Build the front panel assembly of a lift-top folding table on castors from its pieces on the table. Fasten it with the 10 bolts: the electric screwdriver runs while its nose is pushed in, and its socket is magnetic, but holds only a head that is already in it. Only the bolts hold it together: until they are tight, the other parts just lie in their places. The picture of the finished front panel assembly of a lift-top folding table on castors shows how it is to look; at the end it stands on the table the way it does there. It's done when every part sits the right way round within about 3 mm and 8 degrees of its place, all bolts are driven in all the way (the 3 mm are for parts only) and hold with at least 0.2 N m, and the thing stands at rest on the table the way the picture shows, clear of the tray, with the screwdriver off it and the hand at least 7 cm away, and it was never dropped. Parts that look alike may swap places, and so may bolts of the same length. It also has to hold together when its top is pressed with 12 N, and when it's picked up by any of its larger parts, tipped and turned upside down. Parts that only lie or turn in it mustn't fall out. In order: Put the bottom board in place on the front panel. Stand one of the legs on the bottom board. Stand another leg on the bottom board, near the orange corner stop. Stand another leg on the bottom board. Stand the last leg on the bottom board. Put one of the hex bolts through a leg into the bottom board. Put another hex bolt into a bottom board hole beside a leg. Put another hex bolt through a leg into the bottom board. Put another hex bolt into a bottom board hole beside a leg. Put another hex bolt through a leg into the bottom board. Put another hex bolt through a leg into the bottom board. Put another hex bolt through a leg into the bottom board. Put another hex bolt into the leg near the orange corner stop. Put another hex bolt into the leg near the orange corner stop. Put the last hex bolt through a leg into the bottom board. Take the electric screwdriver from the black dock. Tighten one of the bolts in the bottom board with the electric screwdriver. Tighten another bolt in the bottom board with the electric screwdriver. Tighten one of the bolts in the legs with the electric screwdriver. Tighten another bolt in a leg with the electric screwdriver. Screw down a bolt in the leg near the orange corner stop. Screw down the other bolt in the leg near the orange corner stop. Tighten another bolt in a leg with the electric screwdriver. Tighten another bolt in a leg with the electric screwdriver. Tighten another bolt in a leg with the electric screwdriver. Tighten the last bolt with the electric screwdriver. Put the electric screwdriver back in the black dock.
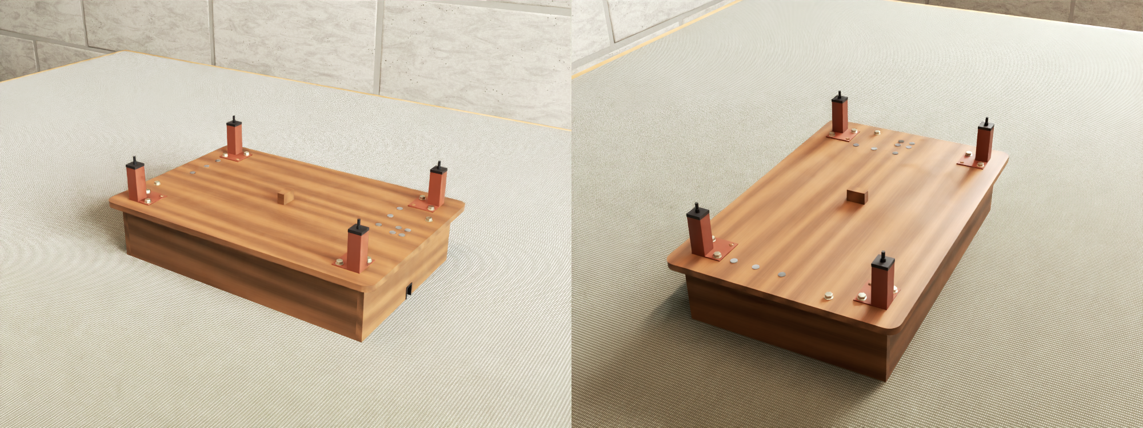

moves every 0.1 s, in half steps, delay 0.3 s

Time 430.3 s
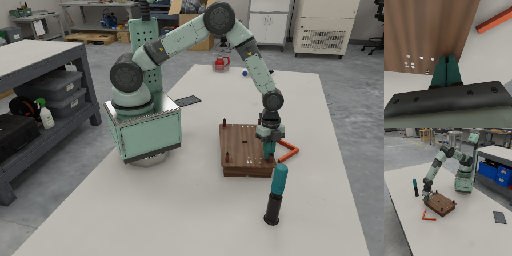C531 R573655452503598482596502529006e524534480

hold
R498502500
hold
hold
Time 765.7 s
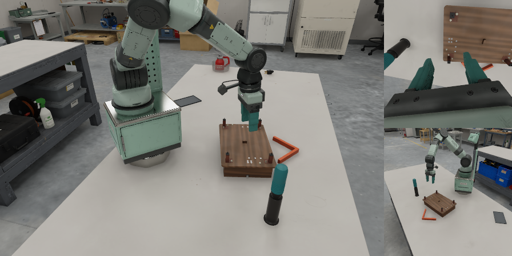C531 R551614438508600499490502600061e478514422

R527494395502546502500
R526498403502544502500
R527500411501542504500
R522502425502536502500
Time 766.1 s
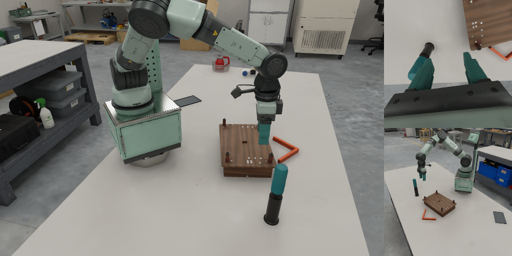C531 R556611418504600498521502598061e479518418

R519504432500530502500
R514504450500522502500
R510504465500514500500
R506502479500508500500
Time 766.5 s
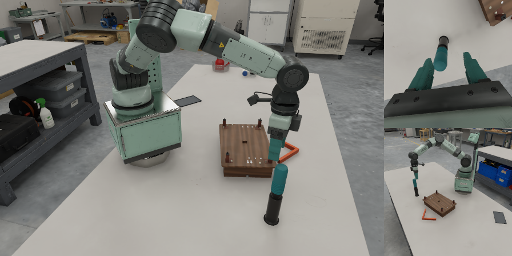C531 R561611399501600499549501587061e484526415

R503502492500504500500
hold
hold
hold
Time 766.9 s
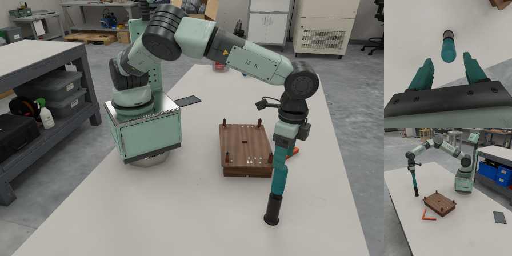C531 R563612392500600500558501581061e487531413

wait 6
R500506502e497506493
R500520502
R500538502
R500552502
R500558502
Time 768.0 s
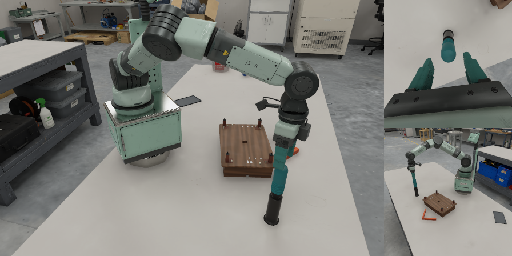C531 R563613393500600499558501581061e487532412

R500554500
R500548500
R502538500
R500532500
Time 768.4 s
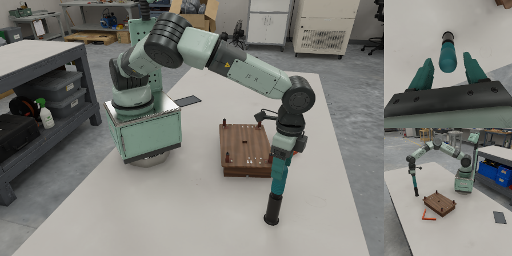C531 R563623393500600499558501581061e489535411

R500524500
R500516500
hold
hold
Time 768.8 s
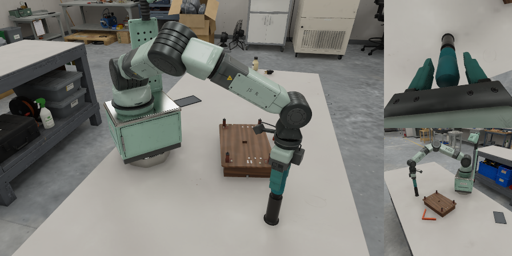C531 R563633393500600499558501581061e491540410

R500500500500500500460
R500500500500500500460
R500500500500500500460
R500500500500500500460
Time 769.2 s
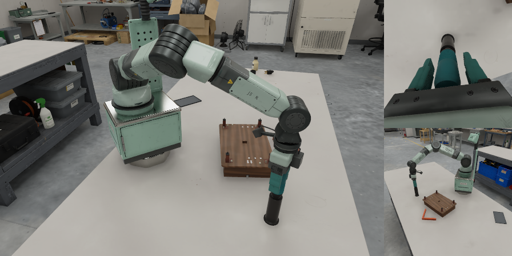C531 R563634393500600499558501581061e491541410

R500500500500500500463
hold
hold
hold
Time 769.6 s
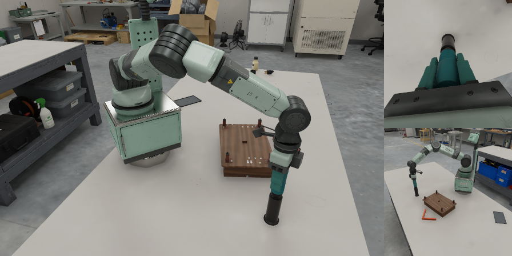C531 R563634393500600499558501581037e491541410

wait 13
R500498502
R500484502
R500462502e490486500
R500432498
R502414498
R502398500
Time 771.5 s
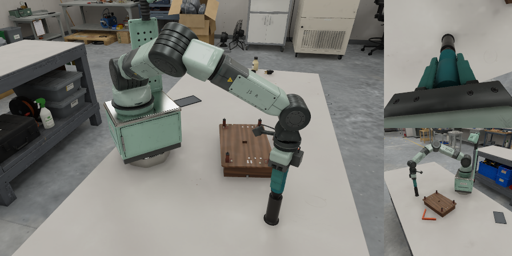C531 R563632393500600499558501582037e491540410

R500396502
R498408522500492500500e485460520
R500432551500480500500
R501462579500470500500
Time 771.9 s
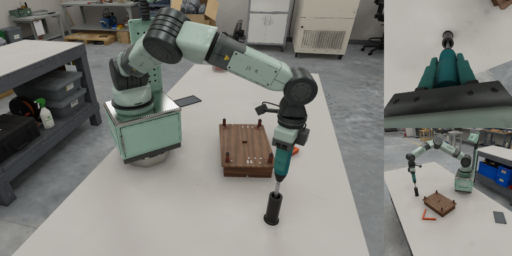C531 R563613393500600499558501581037e488532412

R502488600500464500500
R500500609500462500500
R501502608500462500500e505482521
R502502600500464500500
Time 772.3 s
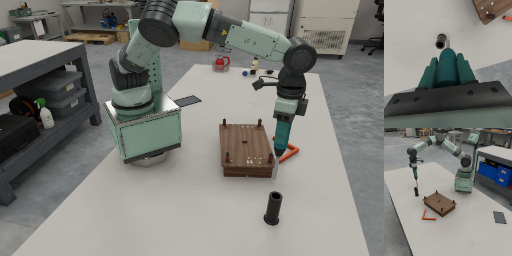C531 R563601406500600499543501590037e485523417

R501502595500466500500
R501500579502472500500
R501502569502476500500
R499510542500486500500
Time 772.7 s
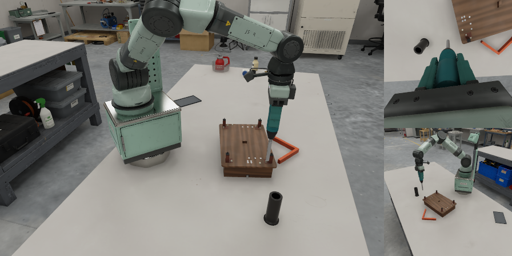C531 R563602429500600498516501599037e486518423

R498516524500492500500
R499512508
R499506504
hold
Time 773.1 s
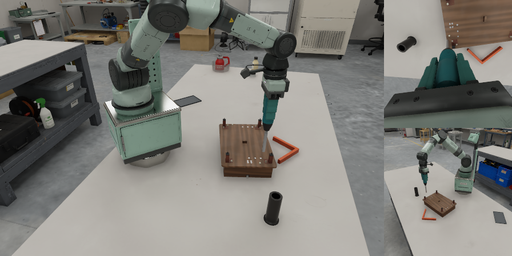C531 R563604442501600499501501600037e489517427

R500500500
hold
hold
hold
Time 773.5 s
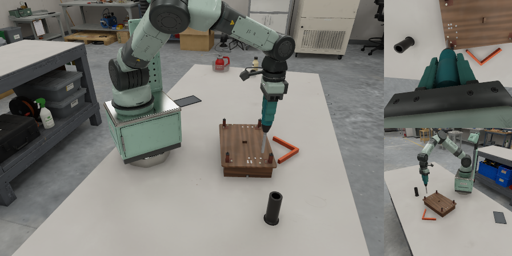C531 R563606443500600499500501600037e489517426

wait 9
R498512500
R494530499500498498500e502512488
R494540501
R494540501
R496532501
R498522500
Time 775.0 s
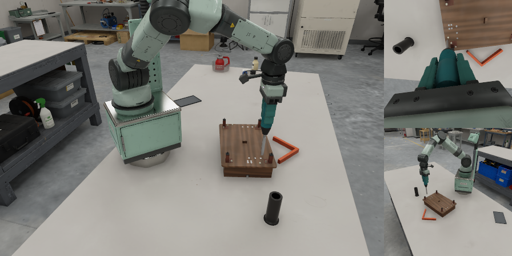C531 R563609443501600499500501600037e489519425

R500510500
R502504500
R502502500
R500502500
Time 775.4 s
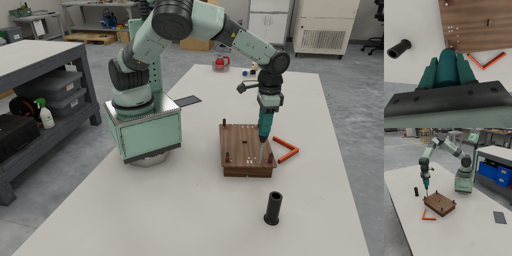C531 R562617443501600499500501600037e491521424

hold
hold
hold
R502498502
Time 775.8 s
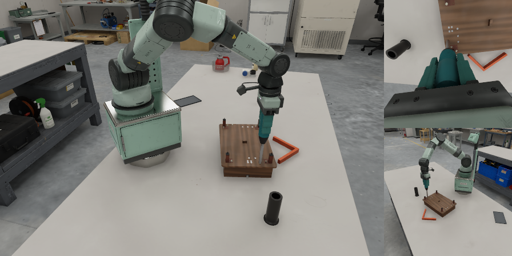C531 R562618443501600499500501600037e492522424

hold
hold
hold
hold
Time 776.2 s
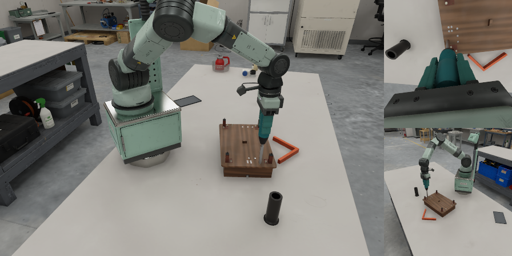C531 R562618443501600499500501600037e492522424

hold
hold
hold
hold
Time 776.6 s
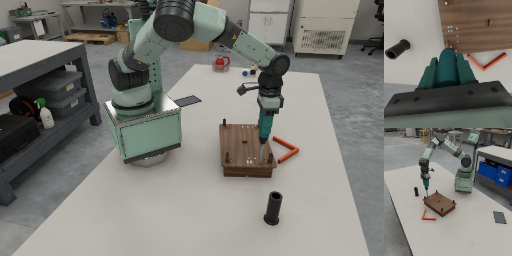C531 R562618443501600499500501600037e492522424

hold
hold
hold
hold
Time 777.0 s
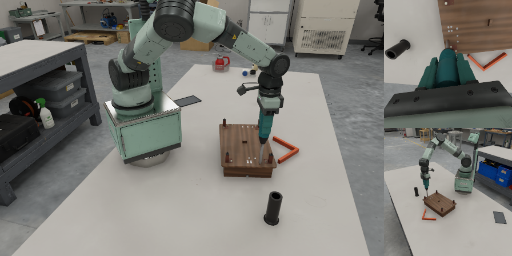C531 R562618443501600499500501600037e492522424

hold
hold
hold
R500502500
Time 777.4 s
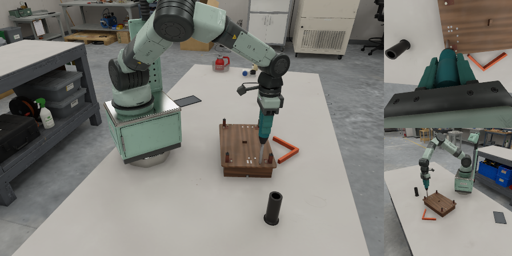C531 R562618443501600499500501600037e492522424

R500508500
R500512500
R500512500
hold
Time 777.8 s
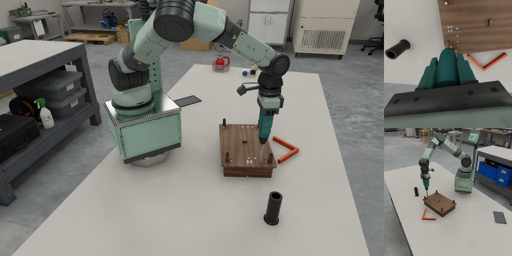C531 R562618443501600499500501600037e492522424

R500510500
hold
R498512500
hold
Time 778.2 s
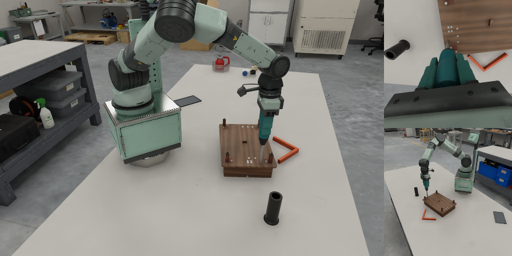C531 R562619443501600499500501600037e492522424

hold
hold
R500512500
hold
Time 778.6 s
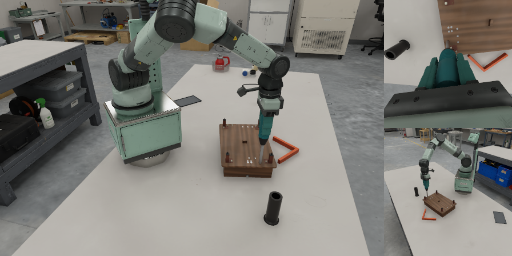C531 R562619443501600499500501600037e493522424

hold
R498512500
hold
hold
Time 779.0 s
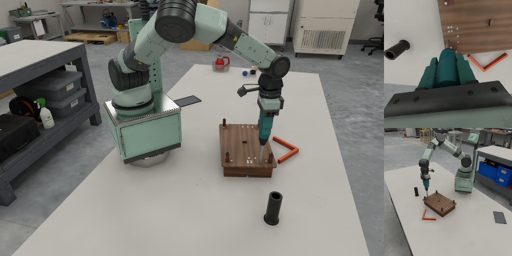C531 R562619443501600499500501600037e493523424

hold
R500512500
hold
R498512500
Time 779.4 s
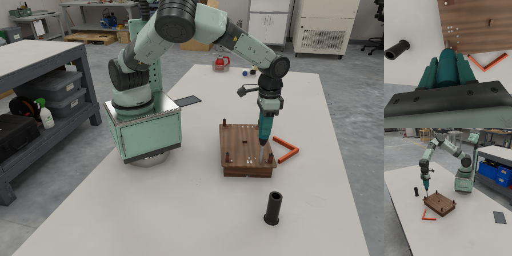C531 R562620443501600499500501600037e493523424

R498512500
hold
hold
R500512500
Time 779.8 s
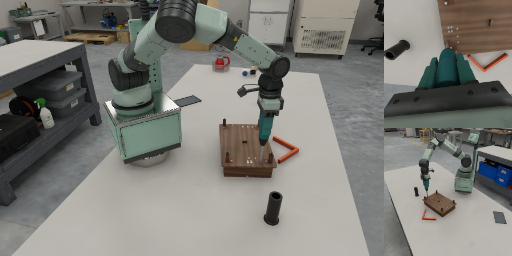C531 R562620443501600499500501600037e493523424

hold
R498512500
hold
R498512500
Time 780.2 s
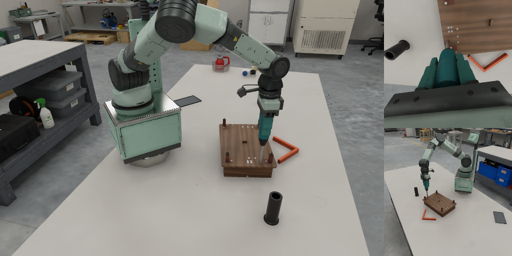C531 R562620443501600499500501600037e493523424

hold
R500512500
hold
R498514500
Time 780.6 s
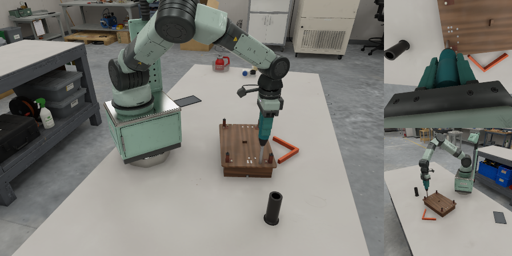C531 R562620443501600499500501600037e493523424

R498512500
hold
hold
R500512500
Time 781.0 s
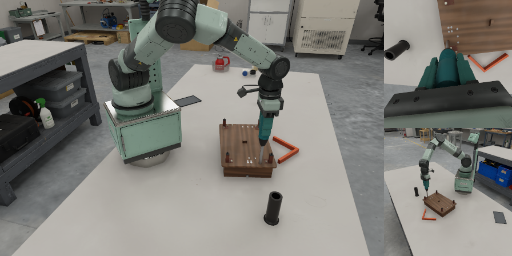C531 R562620443501600499500501600037e493523424

hold
R498512500
R498512500
hold
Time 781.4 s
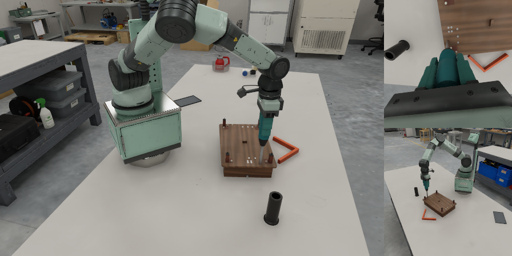C531 R562620443501600499500501600037e493523424

hold
R500514500
hold
R498512500
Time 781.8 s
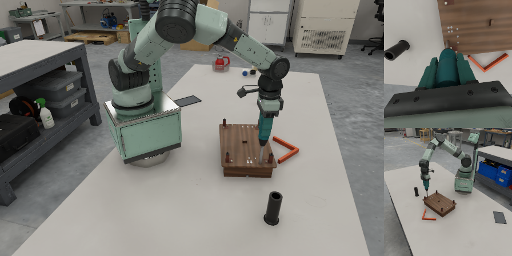C531 R562620443501600499500501600037e493523424

R498512500500502498500
hold
hold
hold
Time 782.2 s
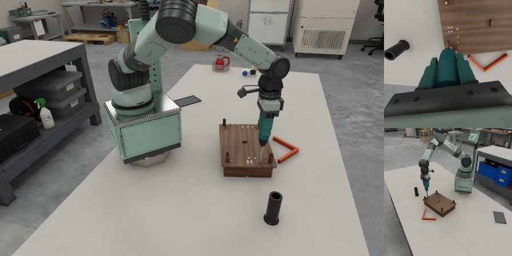C531 R562620443501600499499501600037e493523424

hold
hold
hold
Re537420648
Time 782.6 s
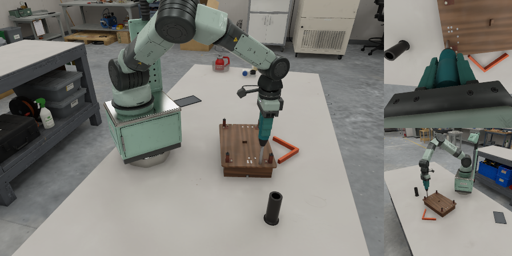C531 R562620443501600499500501600037e493523424

hold
hold
hold
R499506504496500499500
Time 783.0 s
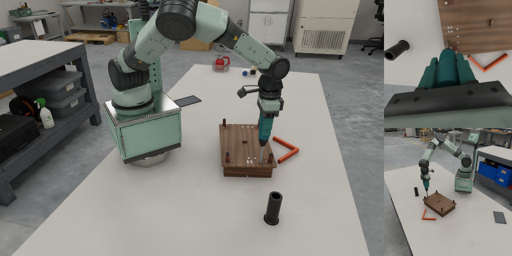C531 R562620443501600498499502600037e496513440

R499498506494500499500
R499498516488500500500
R500504526478500500500
R498506536470498499500
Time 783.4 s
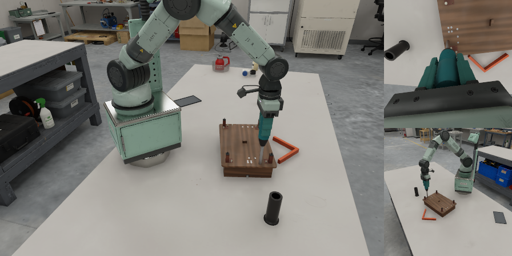C531 R562620443501600498500502600037e497512443

R500508538470500499500
R500510538470500499500
R500512538470500499500
R500510526478500500500
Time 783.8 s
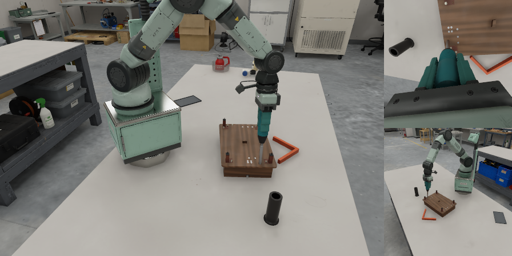C531 R562620449501598482499518598037e500509455

R501506516488500500500
R501498506496500499500
R500494502
R500486500
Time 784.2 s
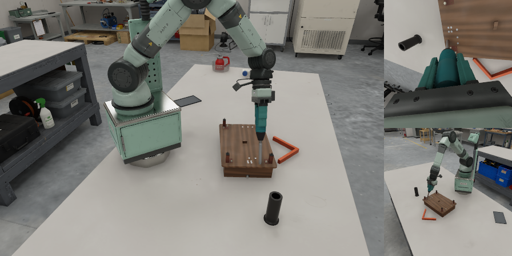C531 R562622457501591459500541591037e506511471

R501482496502500500500
R501486496
R500494500502500500500
R500496502
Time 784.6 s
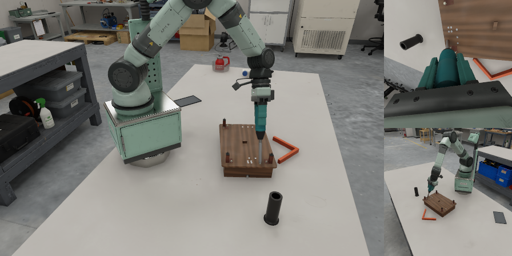C531 R562621458501591459500541591037e505509471

hold
R500498500
hold
hold
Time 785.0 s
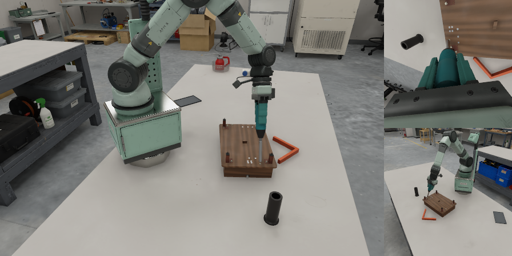C531 R562619457501592460500540592037e504509470

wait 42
R500490498502500500500
R499476492508500499500
R500454486516500501500
R498436486524500500500
R490440511524500500500
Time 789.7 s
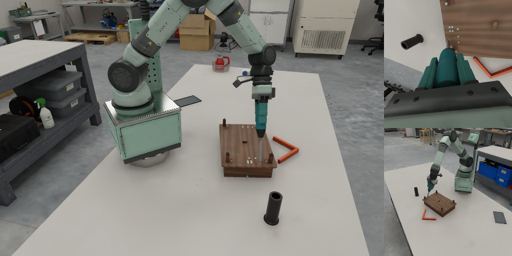C531 R562617456501593463500537593037e502508469

R481460554520500501500
R476478585514500500500
R474488599512500500500
R474492599512500500500
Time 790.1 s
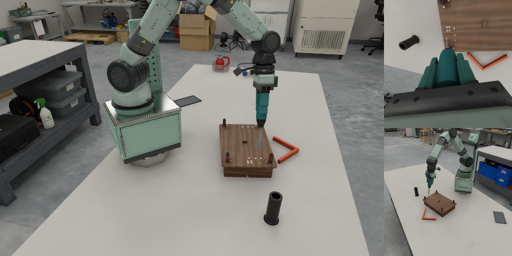C531 R561607458501597478500522597037e495503463

R473492601510500500500
R473492603510500500500
R473492603510500502500
R476492597510502502500
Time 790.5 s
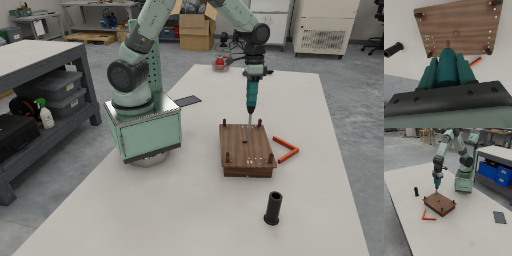C531 R555604482501599488499512599037e490499469

R477492590510500500500
R480496574508500499500
R484500562506500501500
R489506543504500501500
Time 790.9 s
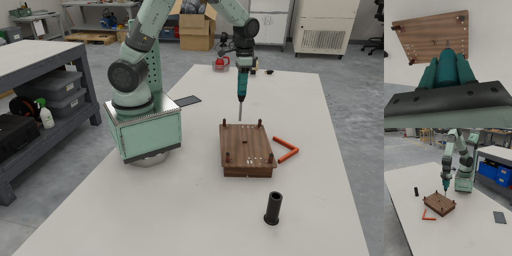C531 R549603503501600495500505600037e489498475

R494510523504500499500
R496512510
R499508504
hold
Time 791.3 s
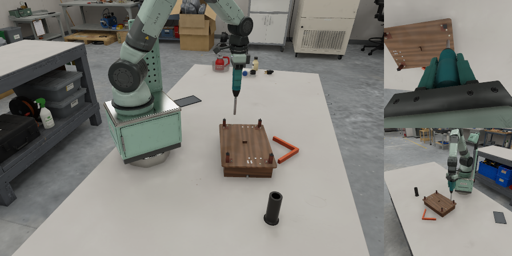C531 R547604513501600499500501600037e490498478

R500500500
hold
R500498500
hold
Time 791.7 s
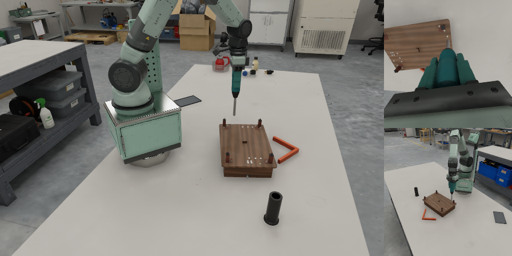C531 R546606514501600499500501600037e491499479

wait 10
R498510500
R496526499498500502500
R494536499
R496536501
R498528500498502500500
